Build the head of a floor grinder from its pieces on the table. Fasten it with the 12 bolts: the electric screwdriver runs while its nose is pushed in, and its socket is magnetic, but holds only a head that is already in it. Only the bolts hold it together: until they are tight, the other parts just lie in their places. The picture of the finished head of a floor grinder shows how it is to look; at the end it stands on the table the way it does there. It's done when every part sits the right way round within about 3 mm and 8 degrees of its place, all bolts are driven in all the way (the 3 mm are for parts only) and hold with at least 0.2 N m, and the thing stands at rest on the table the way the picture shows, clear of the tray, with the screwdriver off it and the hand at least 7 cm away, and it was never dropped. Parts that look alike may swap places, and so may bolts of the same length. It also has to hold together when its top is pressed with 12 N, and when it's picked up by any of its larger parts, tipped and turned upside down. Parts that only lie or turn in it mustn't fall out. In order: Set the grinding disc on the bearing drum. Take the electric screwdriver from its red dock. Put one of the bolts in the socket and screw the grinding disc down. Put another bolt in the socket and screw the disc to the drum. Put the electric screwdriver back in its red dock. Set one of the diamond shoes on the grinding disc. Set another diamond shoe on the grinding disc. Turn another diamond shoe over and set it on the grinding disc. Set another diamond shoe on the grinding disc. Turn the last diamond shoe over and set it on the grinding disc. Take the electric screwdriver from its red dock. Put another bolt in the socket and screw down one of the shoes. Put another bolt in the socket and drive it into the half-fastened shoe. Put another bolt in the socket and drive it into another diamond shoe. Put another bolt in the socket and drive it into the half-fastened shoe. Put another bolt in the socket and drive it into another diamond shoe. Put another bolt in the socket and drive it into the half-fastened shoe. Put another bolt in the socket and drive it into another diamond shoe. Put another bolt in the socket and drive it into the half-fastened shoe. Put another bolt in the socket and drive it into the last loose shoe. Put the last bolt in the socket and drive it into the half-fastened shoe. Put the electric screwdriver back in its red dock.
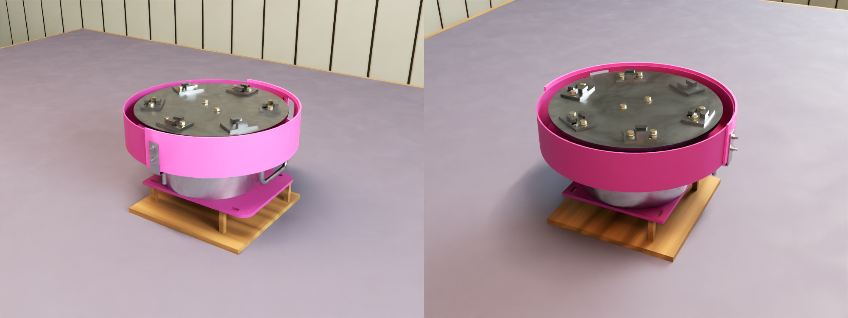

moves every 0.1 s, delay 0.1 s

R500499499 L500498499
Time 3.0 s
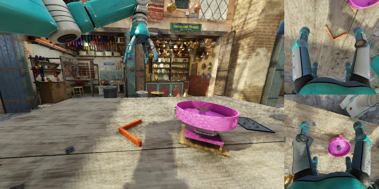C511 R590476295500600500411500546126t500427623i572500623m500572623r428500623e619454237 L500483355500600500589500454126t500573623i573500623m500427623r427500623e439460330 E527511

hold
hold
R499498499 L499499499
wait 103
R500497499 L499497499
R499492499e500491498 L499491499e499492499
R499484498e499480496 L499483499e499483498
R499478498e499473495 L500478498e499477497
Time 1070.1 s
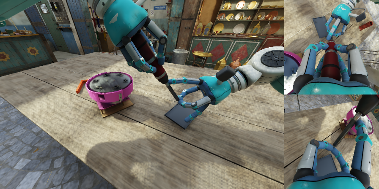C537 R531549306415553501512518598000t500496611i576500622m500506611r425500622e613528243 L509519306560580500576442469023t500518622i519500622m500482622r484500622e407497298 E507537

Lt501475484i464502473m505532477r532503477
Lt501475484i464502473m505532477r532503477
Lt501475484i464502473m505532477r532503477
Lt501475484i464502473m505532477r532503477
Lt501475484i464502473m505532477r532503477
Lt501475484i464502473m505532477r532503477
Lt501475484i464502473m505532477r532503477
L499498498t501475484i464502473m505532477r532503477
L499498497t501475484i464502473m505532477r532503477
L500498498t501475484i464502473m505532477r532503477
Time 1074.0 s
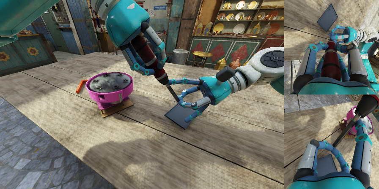C537 R531549306415553501512518598000t500496611i576500622m500506611r425500622e613528243 L510520307560580501557457570023t500518622i519500622m500482622r484500622e411505296 E507537

L500497499495493500500t501475484i464503473m505532477r532503477
L500497499496494500500t501475484i464503474m505532478r532503477
L499498500502502500500t501475484i464503474m505532478r532503477
L499498500503504500500t501475484i464503474m505532478r532503477
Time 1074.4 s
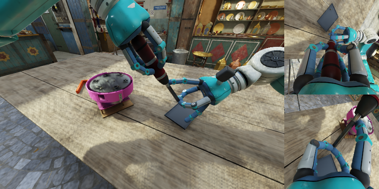C537 R531549306415553501512518598000t500496611i576500622m500506611r425500622e613528243 L510520306560580500554459573023t500518622i519500622m500482622r484500622e411505296 E507537

Lt501475484i464503473m505532478r532503477
Lt501475484i464503473m505532478r532503477
Lt501475484i464503473m505532477r532503477
Lt501475484i464503473m505532477r532503477
Lt501475484i464503473m505532477r532503477
Lt501475484i464503474m505532478r532503477
Rt500506495 Lt501475484i464503473m505532478r532503477
Lt501475484i464503473m505532478r532503477
Lt501475484i464503473m505532478r532503477
Lt501475484i464503473m505532478r532503477
Lt501475484i464503473m505532478r532503477
Lt501475484i464503473m505532478r532503477
Lt501475484i464503473m505532478r532503477
Lt501475484i464503473m505532478r532503477
Lt501475484i464503473m505532478r532503477
Lt501475484i464503473m505532478r532503477
Lt501475484i464503473m505532478r532503477
Lt501475484i464503473m505532478r532503477
Lt501475484i464503473m505532478r532503477
Lt501475484i464503473m505532478r532503477
Lt501475484i464503473m505532478r532503477
Lt501475484i464503473m505532478r532503477
Lt501475484i464503473m505532478r532503477
Lt501475484i464503473m505532478r532503477
Lt501475484i464503473m505532478r532503477
Lt501475484i464503473m505532478r532503477
Lt501475484i464503473m505532478r532503477
Lt501475484i464503473m505532478r531503477
Lt501475484i464503473m505532478r531503477
Lt501475484i464503473m505532478r531503477
R500499499 Lt501475484i464503474m505532478r531503478
Lt501475484i464503474m505532478r531503478
Lt501475484i464503473m505532478r531503478
R500499499t500503498m500494495 Lt501475484i464503473m505532478r531503478
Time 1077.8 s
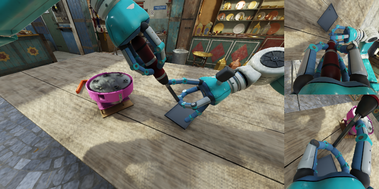C537 R531550306415553501512518598000t500496611i576500622m500506611r425500622e612528243 L509520307560580500556458571023t500518622i519500622m500482622r484500622e411504296 E507537

Rt500499500m500501500 Lt501475484i464503473m505532478r531503478
Rt500498500m500502500 Lt501475484i464503474m505532478r531503478
Rt500497500m500503500 Lt501475484i464503474m505532478r531503478
Rt500496500m500504500 Lt501475484i464503473m505531478r531503478
Lt501475484i464503473m505531478r531503478
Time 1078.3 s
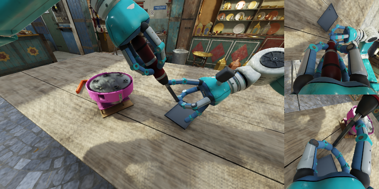C537 R531550306415553501512518598002t500493611i576500622m500508611r425500622e612528243 L509520307560580500556458571023t500518622i519500622m500482622r484500622e411504296 E507537

Lt501475484i464503474m505532478r531503478
Lt501475484i464503474m505532478r531503478
Rt500499500m500501500 Lt501475484i464503474m505532478r531503478
Lt501475484i464503473m505532478r531503478
R501498499 Lt501475484i464503473m505532478r531503478
R503497499m500499500 L500498499t501475484i464503474m505532478r531503478
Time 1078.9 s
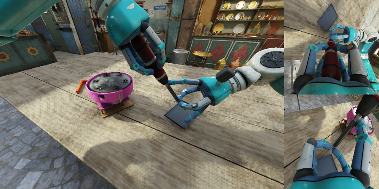C537 R531550306415553501512518598008t500490611i576500622m500511611r425500622e612528243 L509520307560580500556457571023t500518622i519500622m500482622r484500622e411504296 E507537

R507496499 L498498499t501475484i464503474m505532478r531503478
R512495499 L494497499t501475484i464503473m505532478r531503478
R517496501500500499500i506500497r494500497 L488494498t501475484i464503474m505532478r531503478
R521497502500500497500t500499500i512500494r488500494 L482492498t501475484i464503474m505532478r531503478
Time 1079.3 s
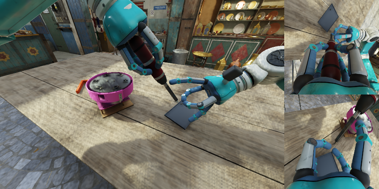C537 R535549306415553501512518598007t500490611i576500622m500510611r424500622e614527242 L508520307560580500556457571023t500518622i519500622m500482622r484500622e410504296 E507537

R521500506500500493500i514500492r488500493 L478487500t501475484i464503474m505532478r531503478
R518504511500500489500i511500493m500501500r489500493 L477480502500500501500t501475484i464503474m505532478r531503478
R512508516499501485500i506500495r491500493 L477477509500500504500t501475484i464503473m505532478r531503478
R507510519499501481500i504500497r491500493 L477479518500500507500t501475484i464503473m505532478r531503478
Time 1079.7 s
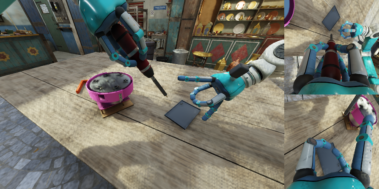C537 R543551310423564501515517597008t500489611i589500614m500511611r411500615e618523244 L498514308559581500557458571023t500518622i519500622m500482622r484500622e403501294 E507537

R505511521499501479500 L475484527500500511500t501475484i464503474m505532478r531503478
R504512522499501479500t500499500i504500497 L472490534500500513500t501475484i464503474m505532478r531503478
R504512521499502479500i503500497m500501500 L470493537500500515500t501475484i464503474m505532478r531503478
R503512520499502479500i503500497 L469494537500500515500t501475484i464503473m505532478r531503478
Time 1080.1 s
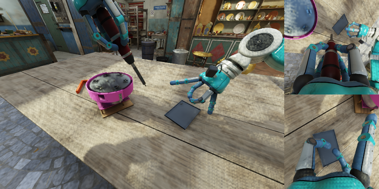C537 R546557319446584500521513597009t500489611i592500612m500511611r404500609e614516256 L486509321544590500563469571023t500518622i519500622m500482622r484500622e400491297 E507537

R503511521499501479500i503500497 L468493537501500515500t501475484i464503473m505532478r531503478
R504511521500501479500i504500496 L467494536501500515500t501475484i464503473m505532478r531503478
R505511520500502479500 L469494536500500515500t501475484i464503473m505532478r531503478
R505511519500502480500t500499500 L470494535500500515500t501475484i464503473m505532478r531503478e510473507
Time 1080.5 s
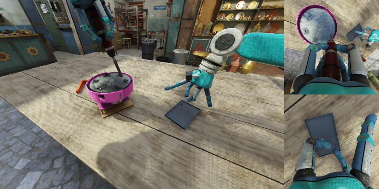C537 R549564329475597500527507596011t500488611i592500612m500512611r404500609e605510268 L472508337522597500569484571023t500518622i519500622m500482622r484500622e401481300 E507537

R504512516500501483500m500501500 L473496532501500514500t501475484i464503473m505532478r531503478
R502512513500501487500 L476498528501500512500t501475484i464503473m505532478r531503478e511481506
R501511508500501491500 L484501520500500509500t501475484i464503473m505532478r531503478e509486504
R500506504 L490500511501500505500t501475484i464503473m505532478r531503478
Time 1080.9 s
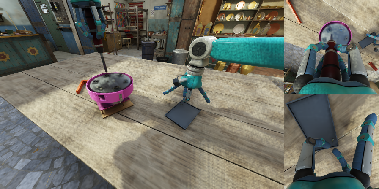C537 R551569336498600499530501595012t500487611i592500612m500513611r404500609e593505276 L460508351503600500571498571023t500518622i519500622m500482622r484500622e406471303 E507537

R499501501 L496499504501500502500t501475484i464503473m505532478r531503478e501494500
R499500499 Lt501475484i464503473m505532478r531503478
Lt501475484i464503473m505532478r531503478
Lt501475484i464503473m505532478r531503478
